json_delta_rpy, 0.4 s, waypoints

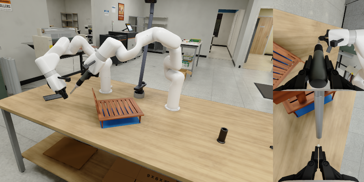R 567 -315 157, -13 48 -86, 97 26 0, 2. L 524 -151 323, 17 -61 -77, 7 -77 63, 32. Camera 1315 540 646, -85 -37 -38, -42 91 5

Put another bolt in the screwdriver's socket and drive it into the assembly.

{"right": {"position": {"x": -1.0, "y": 7.1, "z": 10.9}, "grip": 0.00}, "left": {"position": {"x": 0.0, "y": 0.1, "z": 1.1}, "rotation": {"roll": -0.2, "pitch": -0.1, "yaw": 0.0}, "grip": 0.00}}
